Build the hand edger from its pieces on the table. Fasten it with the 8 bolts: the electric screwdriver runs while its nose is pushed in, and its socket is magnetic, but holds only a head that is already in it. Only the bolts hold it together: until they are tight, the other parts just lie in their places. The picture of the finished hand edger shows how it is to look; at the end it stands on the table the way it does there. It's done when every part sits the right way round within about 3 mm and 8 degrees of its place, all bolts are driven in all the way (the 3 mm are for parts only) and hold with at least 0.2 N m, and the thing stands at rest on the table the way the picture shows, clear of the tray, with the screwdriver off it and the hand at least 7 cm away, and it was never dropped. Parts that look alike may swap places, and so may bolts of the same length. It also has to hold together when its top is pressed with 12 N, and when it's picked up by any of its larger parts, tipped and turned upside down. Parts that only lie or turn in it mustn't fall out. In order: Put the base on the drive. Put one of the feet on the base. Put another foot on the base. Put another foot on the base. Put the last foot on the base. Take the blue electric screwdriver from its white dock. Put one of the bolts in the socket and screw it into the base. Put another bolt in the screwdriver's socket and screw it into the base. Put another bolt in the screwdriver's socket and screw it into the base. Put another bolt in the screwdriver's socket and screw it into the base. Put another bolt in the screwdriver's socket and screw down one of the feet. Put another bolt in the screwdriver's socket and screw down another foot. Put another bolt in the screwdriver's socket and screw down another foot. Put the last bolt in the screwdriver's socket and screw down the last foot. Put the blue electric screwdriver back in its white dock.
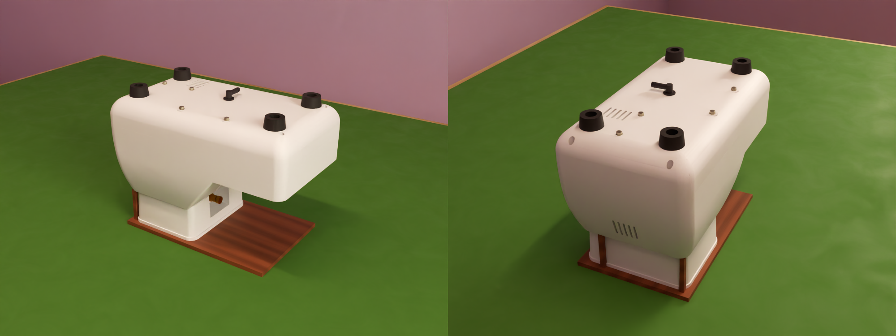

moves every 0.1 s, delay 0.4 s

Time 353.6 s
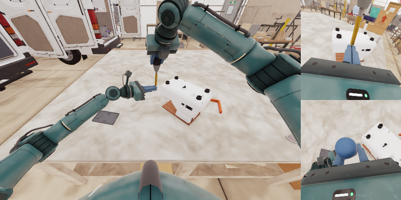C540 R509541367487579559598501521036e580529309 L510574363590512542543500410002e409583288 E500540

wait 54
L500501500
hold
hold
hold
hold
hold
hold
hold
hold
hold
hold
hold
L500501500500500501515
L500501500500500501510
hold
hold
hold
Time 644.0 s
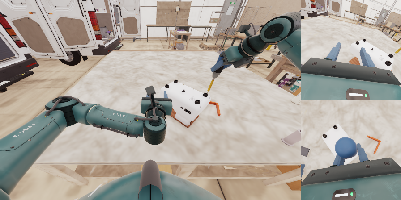C540 R581550367483578560596500526036e624545279 L510568345508513599600499492060e432561308 E500540

hold
hold
hold
hold
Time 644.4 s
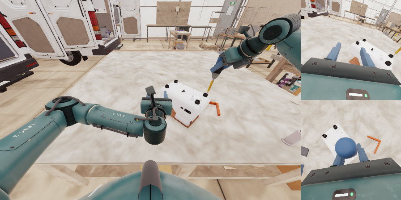C540 R581551367483579560596500526036e624545279 L510568345508513599600499492060e432561308 E500540

hold
hold
hold
hold
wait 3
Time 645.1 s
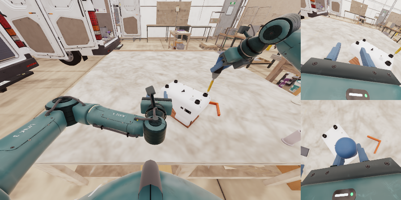C540 R581550367483578560596500526036e624545279 L510568345508513599600499492060e432561308 E500540

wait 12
R500500501
R499502505
R499504506
R499504503
R500504500
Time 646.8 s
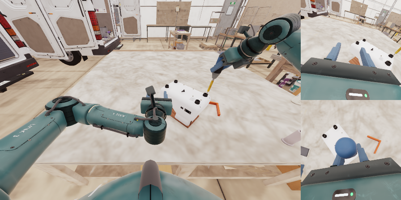C540 R581551368483578560596500526036e624545279 L510568345508513599600499492060e432561308 E500540

R500504499
R500504500
R500503500
hold
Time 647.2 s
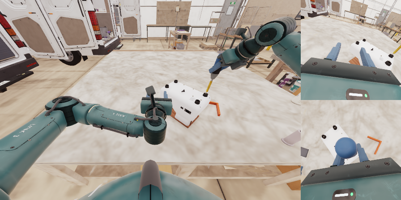C540 R580553369483578560596500526036e623546279 L510568345508513599600499492060e432561308 E500540

R500501499
R500501500
R500501500
R500501500
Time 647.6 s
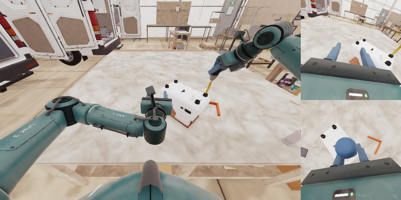C540 R580554369483578560596500526036e623547279 L510568345508513599600499492060e432561308 E500540

hold
hold
hold
hold
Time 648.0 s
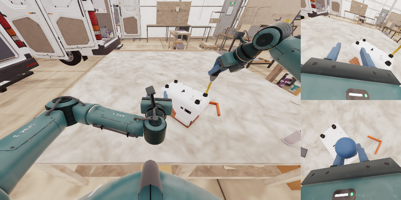C540 R580555369483579560596500526036e623547279 L510568345508513599600499492060e432561308 E500540

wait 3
R500500500
R500502499
R500503499
R499502499
R499501500
R500501501
R499501501
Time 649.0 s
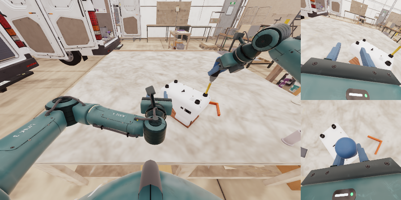C540 R580556369483578560596500526036e624547278 L510568345508513599600499492060e432561308 E500540

R499501500
R499501499
R500501498
R502501499
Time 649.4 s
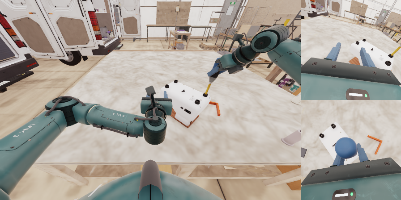C540 R580557370484579560596500526036e624547279 L510568345508513599600499492060e432561308 E500540

hold
R502501501
R500501502
R499501502
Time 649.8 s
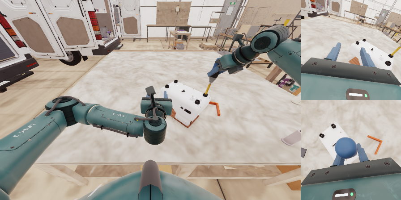C540 R580557369484578560596500526036e624548278 L510568345508513599600499492060e432561308 E500540

R497501501
R498501499
R498501498
R500501498
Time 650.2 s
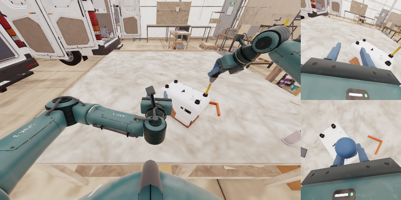C540 R581557370483579560596501526036e624548279 L510568345508513599600499492060e432561308 E500540

R502501500
R502501501
R502501502
R500501502
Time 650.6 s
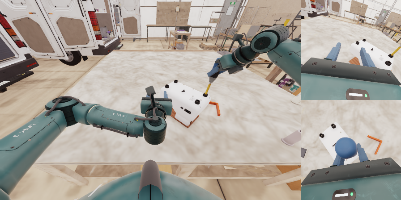C540 R580557369484578560596500526036e624548278 L510568345508513599600499492060e432561308 E500540

hold
R499501500
hold
hold
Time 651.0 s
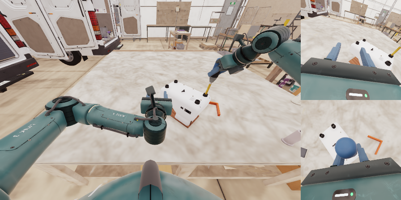C540 R581557369483578560596501526036e624548279 L510568345508513599600499492060e432561308 E500540

hold
hold
hold
hold
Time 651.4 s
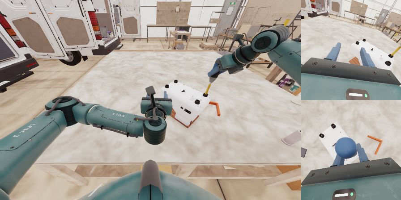C540 R580557369483578560596500526036e624548278 L510568345508513599600499492060e432561308 E500540

hold
hold
R500502500
R500503500
R500504500
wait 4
R500503501
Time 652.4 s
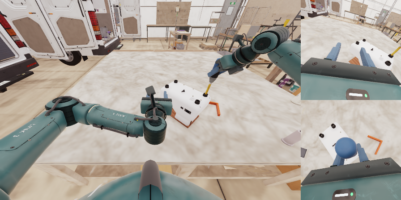C540 R581557369483578560596500526036e624548278 L510568345508513599600499492060e432561308 E500540

Re497507503
R500504501
hold
R500504500
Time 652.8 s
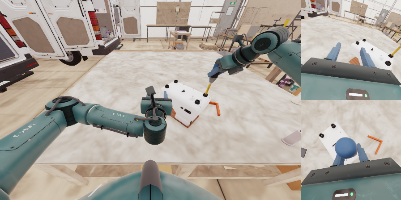C540 R581557369483578560596500526036e624548278 L510568345508513599600499492060e433561308 E500540

hold
hold
R500505501
hold
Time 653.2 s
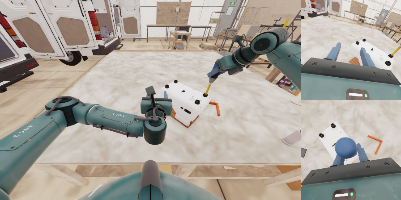C540 R581558369483578560596500526036e624550279 L510568345508513599600499492060e433561308 E500540

hold
hold
R500505501
hold
